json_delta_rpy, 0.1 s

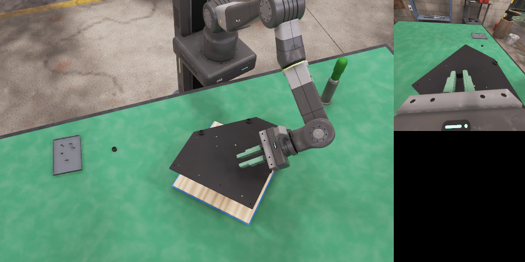R 625 -312 180, -40 -76 -51, -92 36 18, 17. Camera 996 -699 1057, -49 31 -81, 53 85 0

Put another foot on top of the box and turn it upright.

{"arm": {"position": {"x": 19.8, "y": 8.5, "z": -0.3}, "rotation": {"roll": -2.7, "pitch": -1.5, "yaw": 0.7}, "grip": 0.10}}
